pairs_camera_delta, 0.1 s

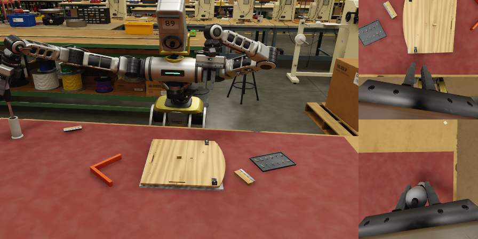R -739 -122 1223, -42 84 33, -13 -42 90, 33. L 117 -134 1169, -7 97 23, -95 -13 27, 16. Base. Camera 628, 0 -91 -42

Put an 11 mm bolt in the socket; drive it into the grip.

R: position x=+0 y=-28 z=-13 rotation rx=+0.0 ry=-0.1 rz=+0.1 grip=-10 | L: position x=+0 y=+0 z=+0 | base forward=+0 left=+0 turn_left=+0.0
